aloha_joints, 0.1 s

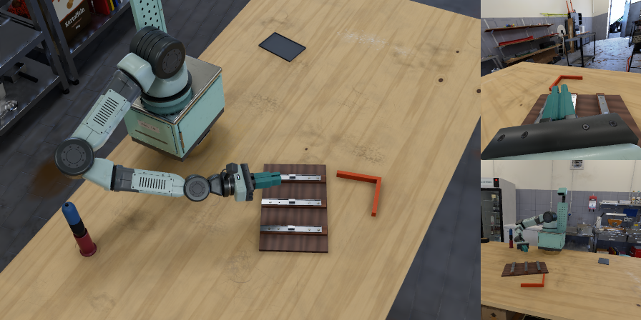R joints 102 105 58 125 10 13 47, 403 -100 133, 74 66 -12, 66 -75 -1, 5. Camera 917 -1001 1465, -37 53 -77, 86 51 -6
[1.778, 1.826, 1.017, 2.174, 0.172, 0.235, 0.826, 0.05]

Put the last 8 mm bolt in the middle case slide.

[1.771, 1.893, 0.962, 2.093, 0.142, 0.274, 0.779, 0.03]
